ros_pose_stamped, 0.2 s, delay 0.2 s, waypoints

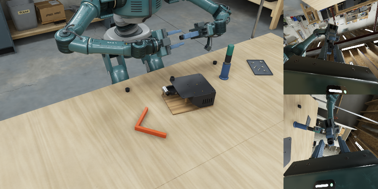R 425 -12 258, 1 100 1, -50 0 87, 44. L 427 11 257, -1 -100 0, 87 -1 50, 20. Base. Camera 1262 -699 794, -67 40 -63, 51 86 0
right_pose: {position: {x: 0.4250, y: -0.0125, z: 0.2580}, orientation: {x: -0.180, y: 0.682, z: 0.684, w: 0.187}}
right_gripper: {position: 0.0445}
left_pose: {position: {x: 0.4274, y: 0.0110, z: 0.2573}, orientation: {x: 0.613, y: 0.352, z: -0.357, w: 0.610}}
left_gripper: {position: 0.0203}
base: {forward: 0.0000, left: 0.0000, turn_left: 0.000}

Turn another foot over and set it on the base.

right_pose: {position: {x: 0.4253, y: -0.0109, z: 0.2586}, orientation: {x: -0.179, y: 0.682, z: 0.684, w: 0.187}}
right_gripper: {position: 0.0045}
left_pose: {position: {x: 0.4274, y: 0.0110, z: 0.2573}, orientation: {x: 0.613, y: 0.351, z: -0.357, w: 0.611}}
left_gripper: {position: 0.0006}
base: {forward: 0.0003, left: 0.0002, turn_left: -0.001}
